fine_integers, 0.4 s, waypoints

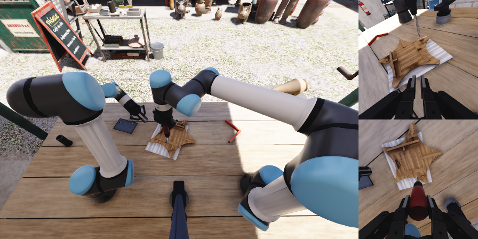R 302 63 271, -2 0 -100, -57 -82 0, 34. L 461 229 104, -47 -68 -56, -69 68 -24, 10. Camera -87 -1 855, 59 0 -81, -1 -100 0
30186,6282,27057,29957,-9453,-249,3430,46125,22874,10428,7418,-21345,7000,1000

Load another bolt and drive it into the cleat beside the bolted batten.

28562,5969,24820,29946,-9457,-277,0,47082,27632,9796,6386,-24693,5910,1000
